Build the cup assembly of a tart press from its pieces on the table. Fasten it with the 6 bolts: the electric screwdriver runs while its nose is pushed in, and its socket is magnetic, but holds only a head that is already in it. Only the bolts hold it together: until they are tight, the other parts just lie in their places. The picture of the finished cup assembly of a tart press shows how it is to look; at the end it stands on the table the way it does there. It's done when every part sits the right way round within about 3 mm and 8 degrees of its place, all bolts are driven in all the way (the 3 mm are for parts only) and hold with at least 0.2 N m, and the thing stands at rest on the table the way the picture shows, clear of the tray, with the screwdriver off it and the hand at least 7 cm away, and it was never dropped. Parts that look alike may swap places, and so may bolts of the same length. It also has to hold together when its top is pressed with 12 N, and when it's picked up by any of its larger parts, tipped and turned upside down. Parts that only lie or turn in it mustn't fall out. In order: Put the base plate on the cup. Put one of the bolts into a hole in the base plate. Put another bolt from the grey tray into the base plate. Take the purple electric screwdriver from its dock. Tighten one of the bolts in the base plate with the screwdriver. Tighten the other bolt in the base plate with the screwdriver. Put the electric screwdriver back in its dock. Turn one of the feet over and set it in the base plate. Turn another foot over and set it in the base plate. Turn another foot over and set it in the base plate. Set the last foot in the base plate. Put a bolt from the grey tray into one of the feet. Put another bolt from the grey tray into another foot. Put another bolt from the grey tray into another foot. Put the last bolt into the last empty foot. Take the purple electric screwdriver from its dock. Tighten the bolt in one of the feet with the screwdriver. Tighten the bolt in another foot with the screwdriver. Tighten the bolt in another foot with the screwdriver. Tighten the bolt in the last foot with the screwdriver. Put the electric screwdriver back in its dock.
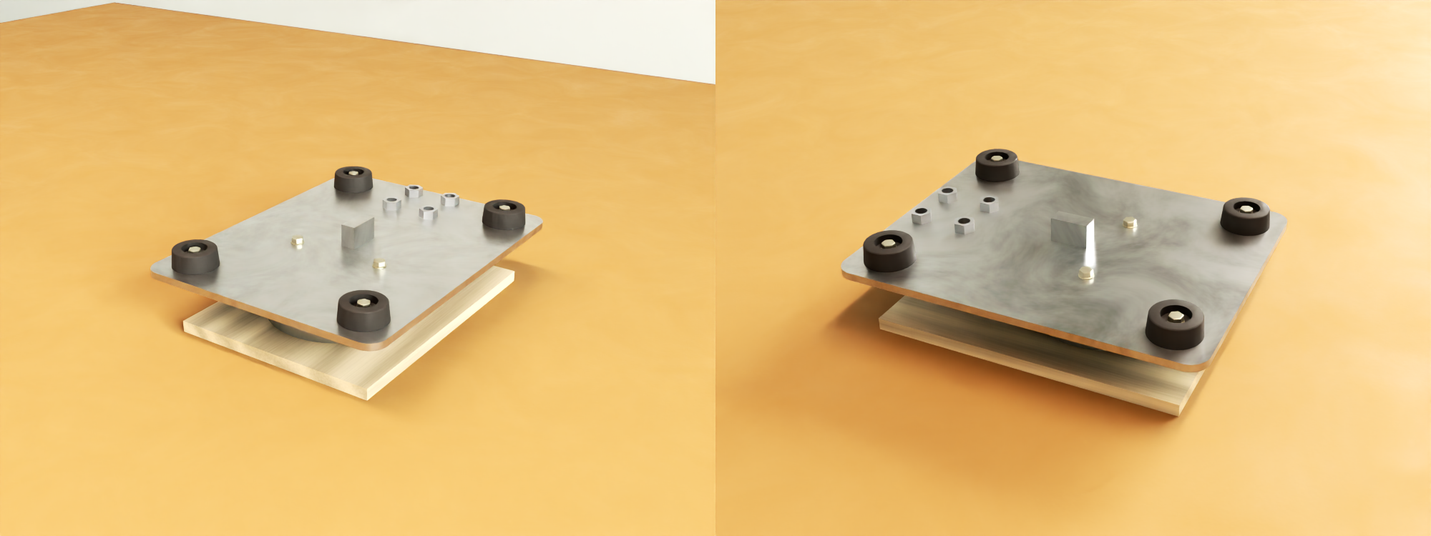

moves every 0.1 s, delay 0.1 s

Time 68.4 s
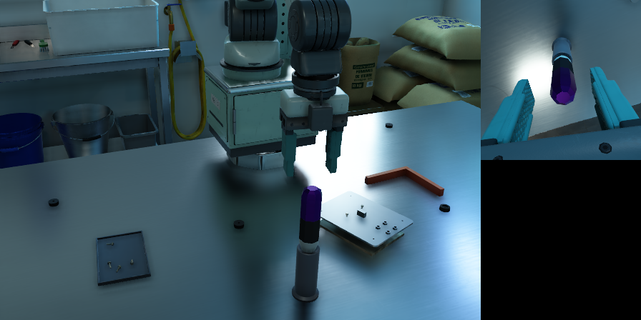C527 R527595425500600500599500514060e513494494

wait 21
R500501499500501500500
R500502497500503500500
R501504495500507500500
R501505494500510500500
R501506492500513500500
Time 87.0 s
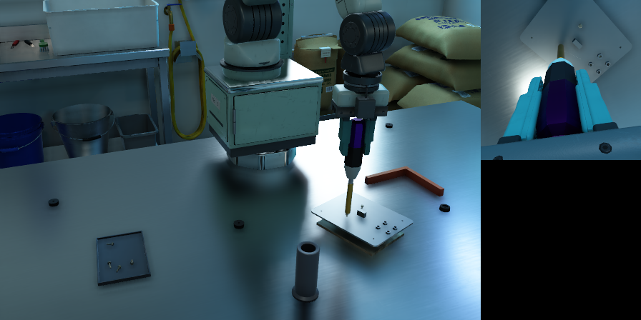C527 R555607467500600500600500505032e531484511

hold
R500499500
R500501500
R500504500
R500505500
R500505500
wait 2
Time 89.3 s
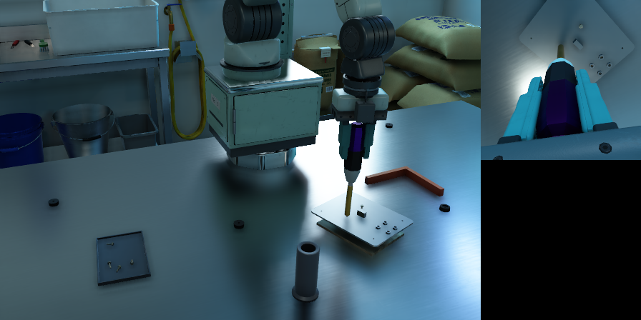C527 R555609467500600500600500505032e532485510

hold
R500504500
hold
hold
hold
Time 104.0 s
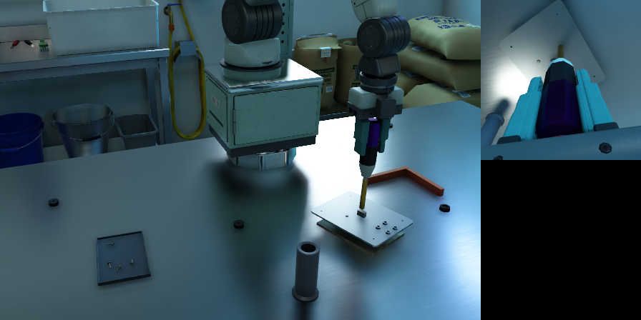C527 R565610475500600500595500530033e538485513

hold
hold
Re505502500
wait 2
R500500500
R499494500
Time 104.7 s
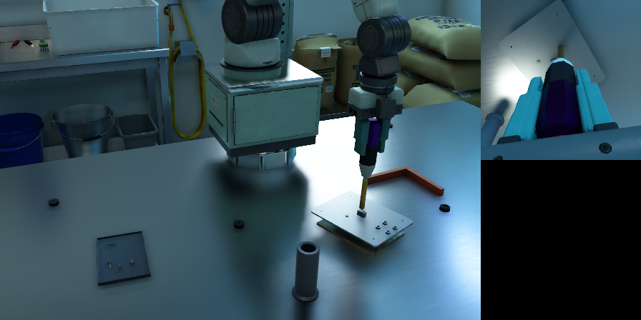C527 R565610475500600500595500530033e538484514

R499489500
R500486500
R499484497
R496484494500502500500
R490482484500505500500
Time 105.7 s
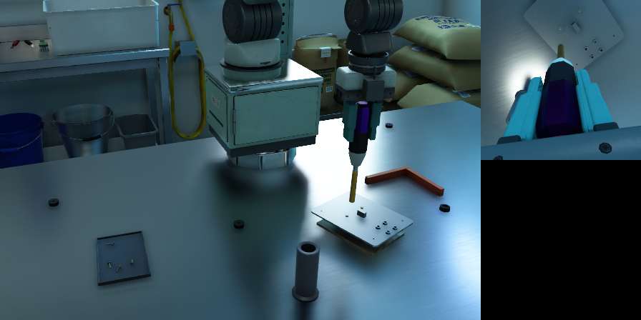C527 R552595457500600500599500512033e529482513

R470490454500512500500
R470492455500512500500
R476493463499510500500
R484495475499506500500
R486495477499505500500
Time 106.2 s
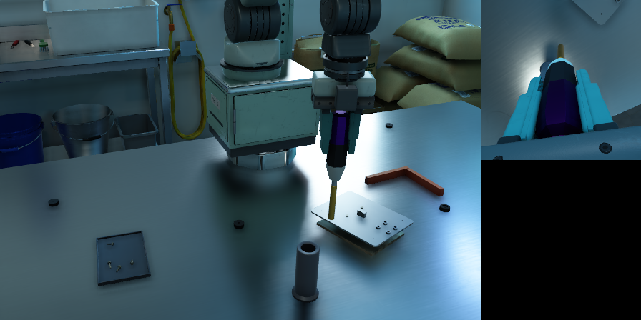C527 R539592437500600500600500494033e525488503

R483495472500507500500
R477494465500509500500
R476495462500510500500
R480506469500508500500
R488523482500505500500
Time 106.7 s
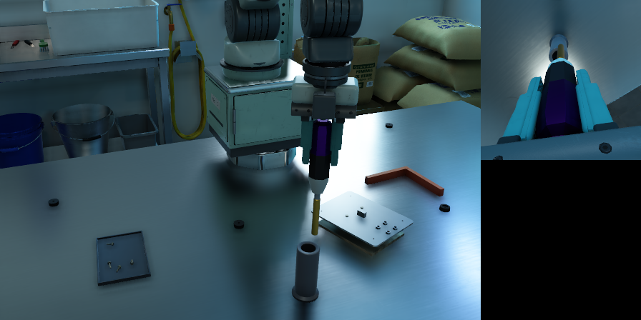C527 R528591421500600501598500480033e522496493

R496534493
R499535498
R500529500
R500520501
R500510500
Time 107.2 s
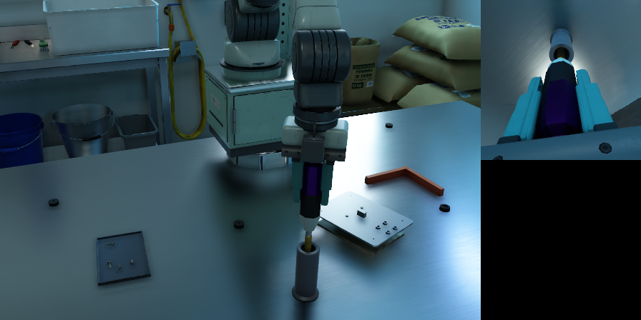C527 R527606419500600500598500478033e522504487

R500504500
hold
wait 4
R501500500
R501506500
R501513500
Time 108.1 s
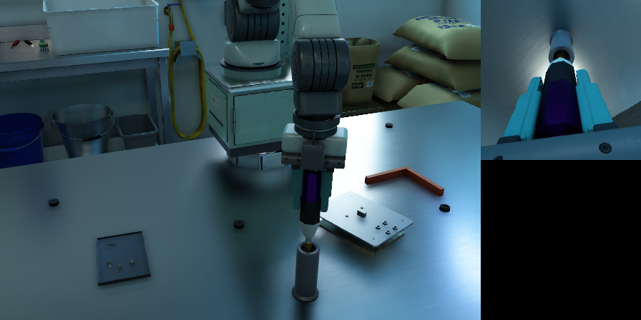C527 R527608419500600500598500478033e522505486

R500516500
R500514500
R500512500
R500510500
R500506500
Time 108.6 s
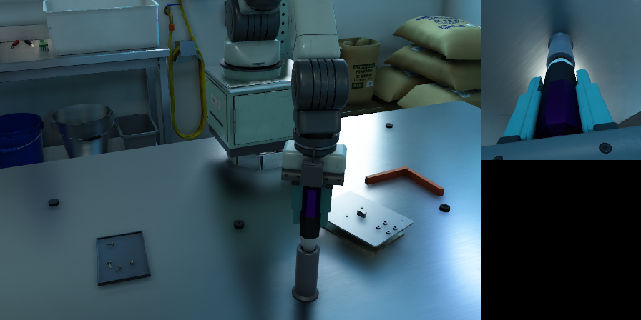C527 R527616419500600501598500478033e523508484

R500502500499500500527
hold
hold
hold
hold
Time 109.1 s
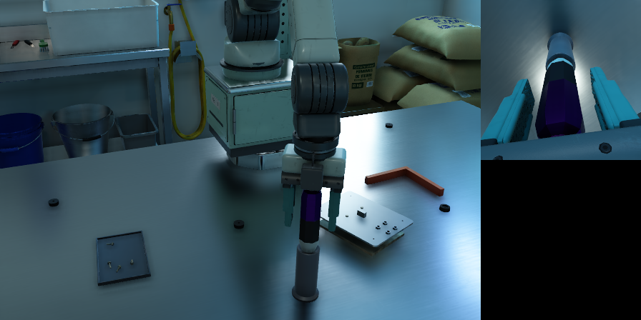C527 R527616419500600500598500478060e523508484

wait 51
R500495500
R500486500
R500474500
R500463500
R499455502501500500500
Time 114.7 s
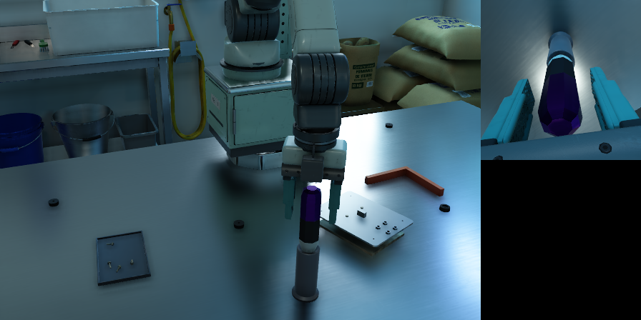C527 R527609419500600500598500478060e522504487

R498451505502500500500
R490458517506499499500
R480469533512499498478
R472484545518499497500
R471493549520498496500
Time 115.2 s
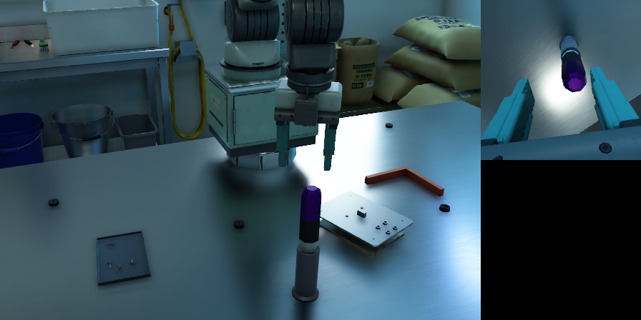C527 R522589428502599511598500479057e517493495

R470503551522498496500
R471513551523498496500
R474525546524497496500
R479535537523497496500
R484545529522498497500
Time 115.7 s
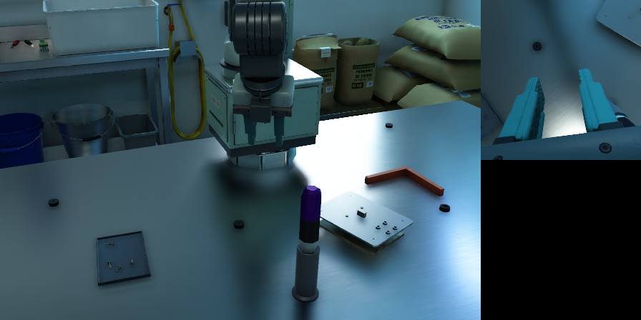C527 R508594452508588547599499484038e509498490

R488551522520498498500
R491552518518498498500
R492552516518498498500
R491550515517499498500
R491551516517498498500
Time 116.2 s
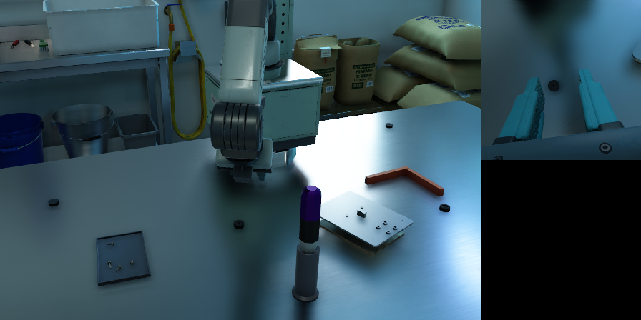C527 R503620463510566574599500487038e505525474

R492548515516498498500
R493545513516498498500
R494536510512499499500
R496526507509499500500
R497513504
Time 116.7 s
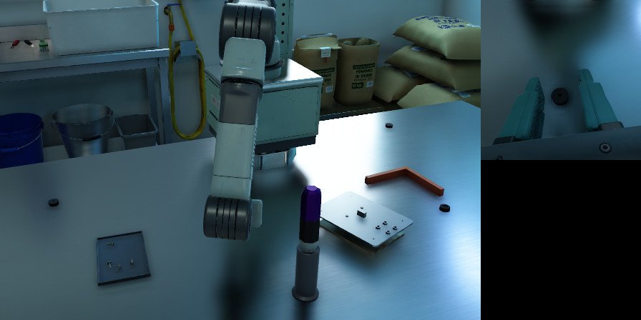C527 R499642469510545589599500489038e502554468

R499505502502500500500
hold
hold
hold
hold
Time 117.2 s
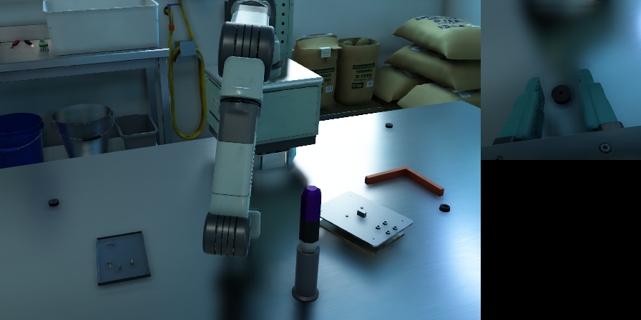C527 R499644470510542590599500489038e502556468

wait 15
R499501500
R499505505
R498510510
R498513510
R498513505
R499508501
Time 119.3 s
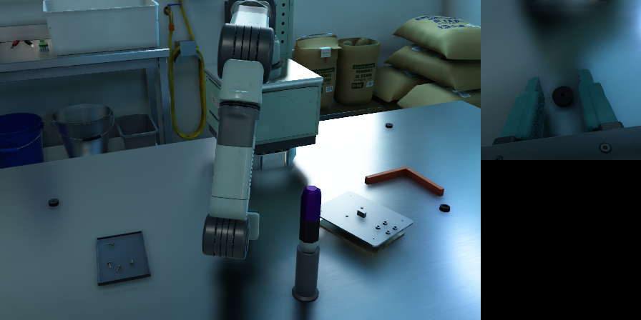C527 R498648473510542590599500489038e501559468

R500503500
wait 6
R501501501
hold
R500501501500500500462
hold
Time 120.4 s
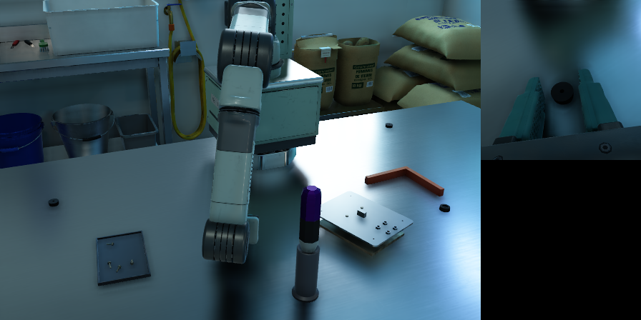C527 R498650473510542590599500489038e501559468

hold
R500502500
hold
R500501500
hold
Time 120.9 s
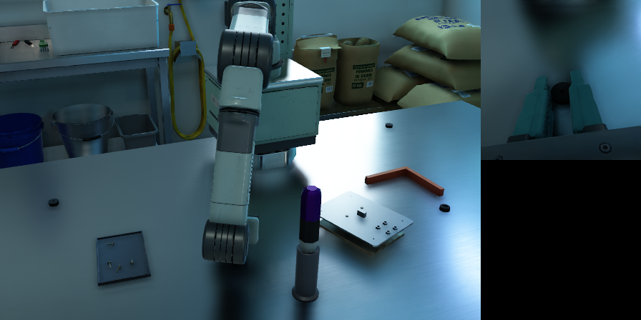C527 R498650473510542590599500489022e501560468

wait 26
R500498500
R500495500499500500500
R501490500498501500500
R502486499496503500500
R504478498492507501500
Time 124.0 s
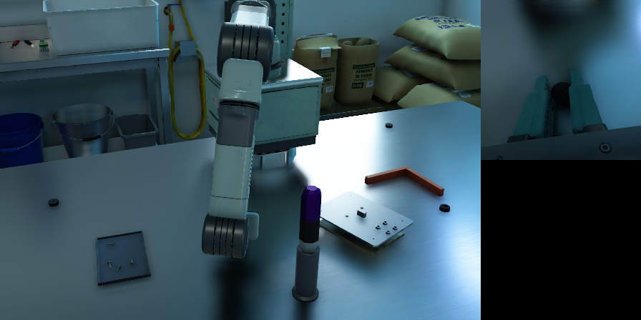C527 R498646473511544589599500488022e501554468

R506468496487511502500
R507458494482514504500
R508452494480516505500
R508448494479518507500
R508448494479518508500
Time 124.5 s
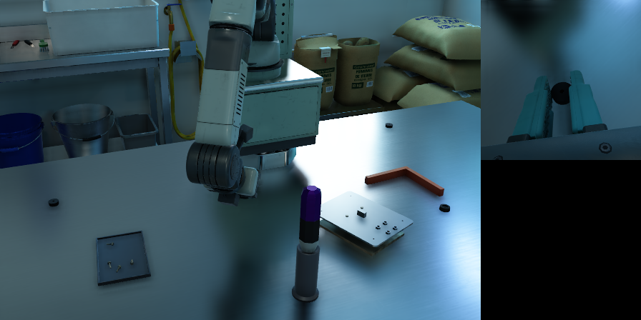C527 R502625471526570567593500464022e499518477

R508446493479518510500
R510449492480518511500
R515461490481518512500
R520476488481518513500
R520505489482518515500
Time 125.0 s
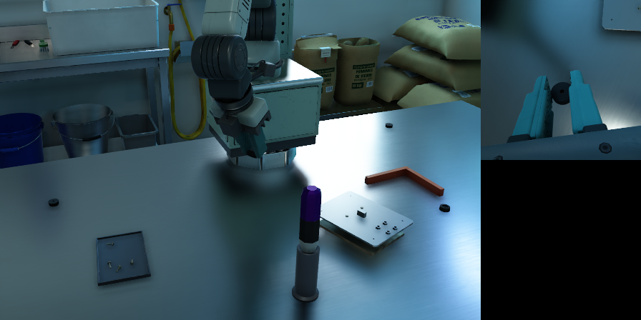C527 R509604466524593528576500435022e507487501

R514533490483518516500
R508551492484518517500
R504555493485518518500
R502558494486518520500
R501556495488517520500
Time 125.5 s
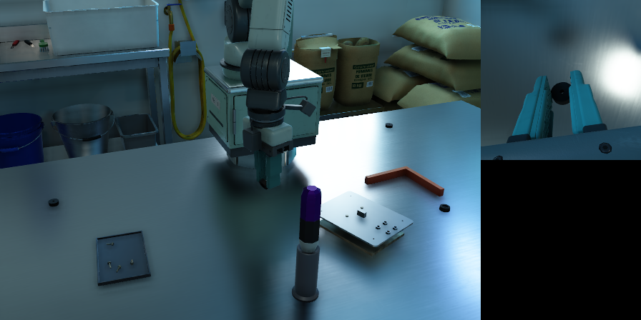C527 R513627462497600499551500414022e524494496

R500552496490516519500
R501549497491515518500
R501536497494511514500
R501524499496507509500
R500513499498504505500
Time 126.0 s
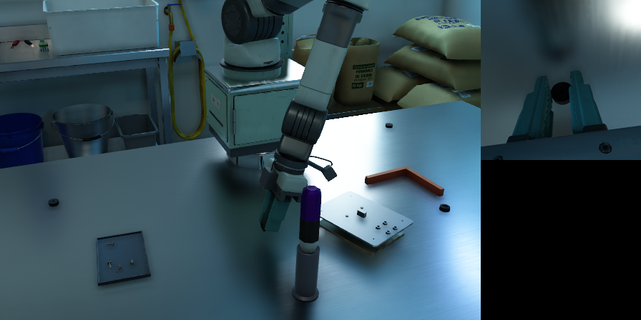C527 R513647460469595490530500405022e554518492

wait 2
R501500500
hold
R500502500
R500505500
R500508500
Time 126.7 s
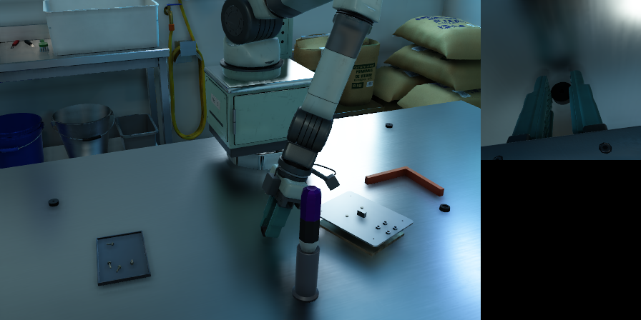C527 R513649460467594490529500404022e557521492

hold
hold
R500500500
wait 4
R500501500
hold
R500501500500500500520
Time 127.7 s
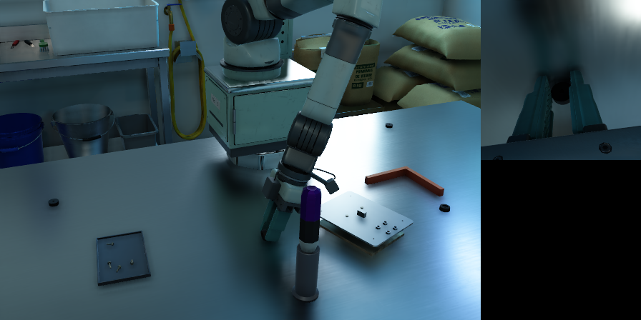C527 R513651460467594490529500404022e557522491

hold
hold
hold
hold
hold
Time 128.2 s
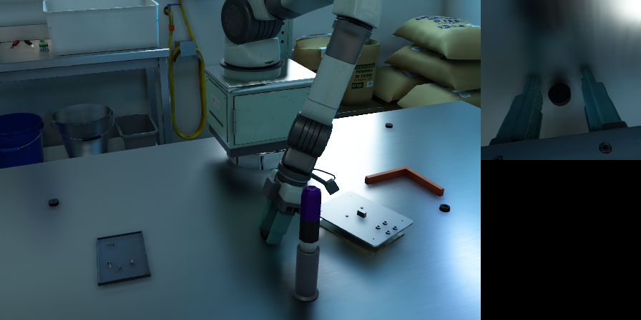C527 R513651460467594490529500404042e556522491

R500499500
hold
hold
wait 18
R500498500
R500495500500499500500
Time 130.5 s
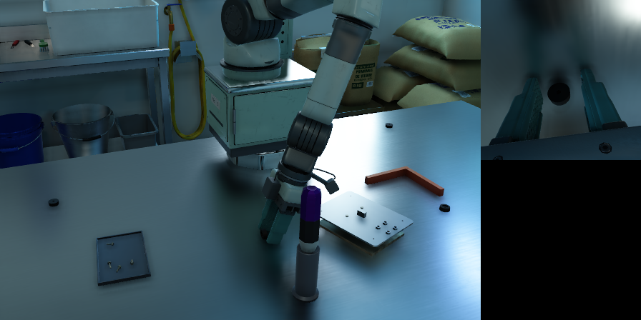C527 R513651460467594490529500404042e556522491

R500494500500495499500
R501494499501489498500
R501493499502480496500
R502492499503472494500
R502490499505467494500
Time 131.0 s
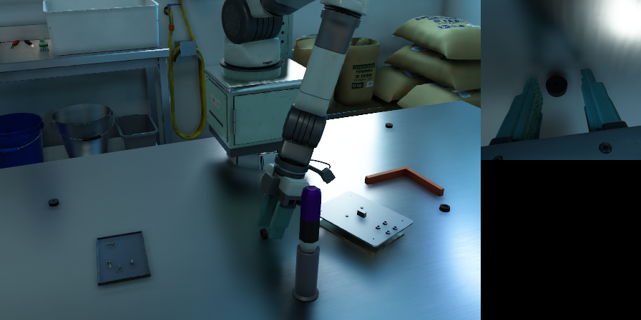C527 R514648460476596485553500415042e544514488

R502489499506463494500
R502489499507462494500
R501488500507461495500
R501488501508462496500
R500488502508461497500
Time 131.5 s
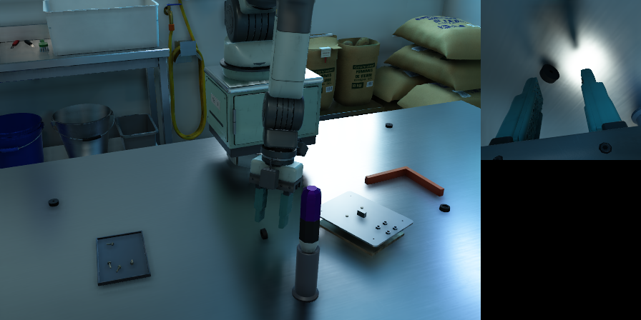C527 R514642460495599487595500468042e520504486

R499488501508462499500
R499486501507461500500
R499483500504461500500
R498480500501461499500
R498476499497461498500
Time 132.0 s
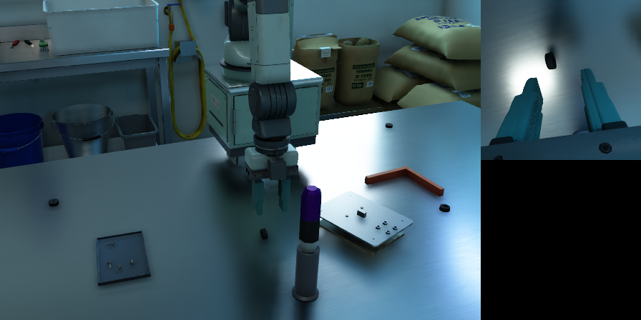C527 R514633461502600495593500537042e506498490

R498474499495462496500
R496475498493462494500
R492481497493462493500
R491499497494462492500
R491520498496461491500
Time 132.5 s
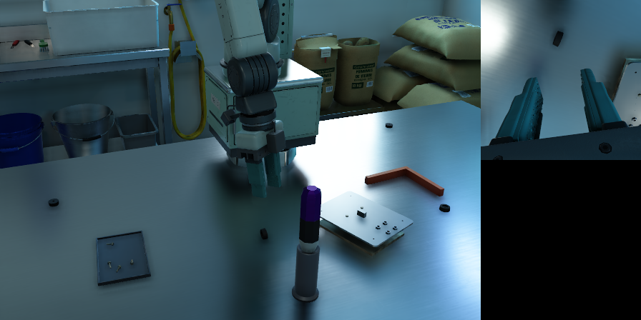C527 R511624459517598490549500587042e481494498

R494535499497461489500
R496539500498462489500
R497538501499465490500
R497534502500469491500
R498526502500476493500
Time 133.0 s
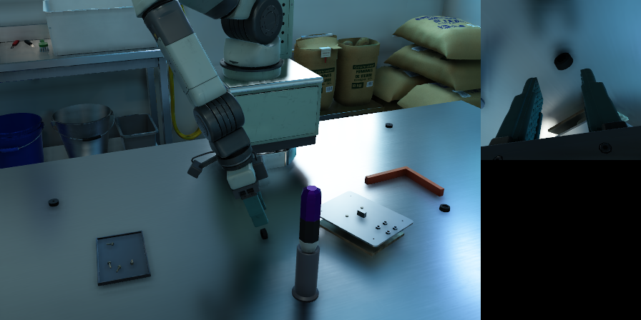C527 R509642460536593505487499599042e451526495

R498519502501483496500
R499509501500491498500
R500504500
R500500500500499500500
R500500500
